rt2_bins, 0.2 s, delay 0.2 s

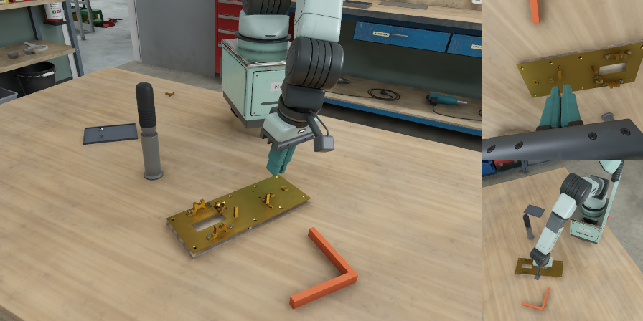R 137 428 127, 9 -21 -97, 95 32 2, 6. Camera 400 960 506, -28 -80 -53, -95 31 4

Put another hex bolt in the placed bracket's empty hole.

0 127 128 109 128 128 128 255
